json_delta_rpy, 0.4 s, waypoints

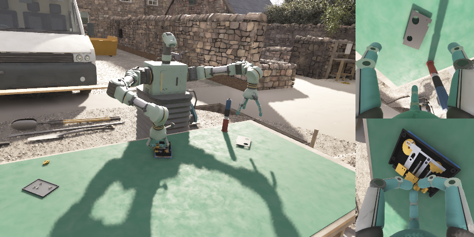R 483 -268 46, -35 18 -92, 84 -38 -39, 15, tips 0 -14 130, 15 7 131, -15 6 131. L 540 329 199, -1 0 -100, 0 -100 0, 142, tips 0 82 147, 71 -41 147, -71 -41 147. Base. Camera 1523 -789 650, -80 49 -35, 50 86 7

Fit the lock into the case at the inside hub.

{"right": {"position": {"x": -0.2, "y": -0.1, "z": -4.3}, "rotation": {"roll": -0.1, "pitch": 0.0, "yaw": -0.1}, "grip": 0.01, "thumb": {"thumb_x": 0.0, "thumb_y": 0.1, "thumb_z": 0.0}, "index": {"index_x": -5.2, "index_y": -0.9, "index_z": -2.8}, "middle": {"middle_x": 4.0, "middle_y": 0.3, "middle_z": -2.0}}, "left": {"position": {"x": 0.1, "y": 0.2, "z": -0.2}, "rotation": {"roll": 0.2, "pitch": 0.0, "yaw": 0.0}}}
